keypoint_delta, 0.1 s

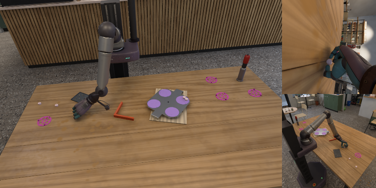R -445 873 903, -62 71 33, -47 0 -88, 15, tips 17 25 107, 17 68 108, 7 44 74, -10 40 66, -22 39 59. Base. Camera 877, -3 62 78, 100 4 0

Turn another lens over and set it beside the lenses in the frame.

R503504498496492508492492500t500500500i500500500m500500500r500500500l500500500 B500500500
